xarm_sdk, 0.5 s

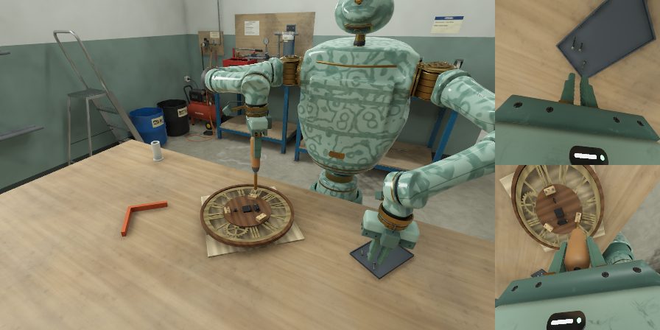R 450 -195 218, -1 0 -100, -78 -62 1, 34. L 542 203 52, 3 -7 -100, -17 98 -7, 12. Base. Camera 1099 160 578, -75 -45 -49, -51 86 -1
right.set_servo_cartesian([450.1, -194.7, 218.4, 179.6, 0.0, -51.3])
right.set_gripper_position(263)
left.set_servo_cartesian([542.4, 202.6, 52.3, -175.7, 1.1, -169.9])
left.set_gripper_position(89)
base.move(0.0, 0.0, 0.0)

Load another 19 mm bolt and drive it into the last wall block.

right.set_servo_cartesian([449.9, -194.5, 219.5, 179.6, 0.0, -51.4])
right.set_gripper_position(188)
left.set_servo_cartesian([541.6, 207.5, 41.1, -179.7, 0.0, -174.6])
base.move(0.0, 0.1, 0.0)
